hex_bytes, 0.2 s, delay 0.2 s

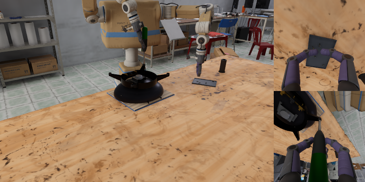R 42 292 1259, 36 93 -5, 14 0 99, 26, tips 0 -22 146, 0 21 146. L 398 496 1259, 0 100 0, 16 0 99, 5, tips 0 11 130, 0 -10 130. Base. Camera 542, 0 43 90, 100 0 0

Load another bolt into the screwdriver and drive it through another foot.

7FA802806800800800E85800800800800800800800800800800800800F64800800800800800800800800800
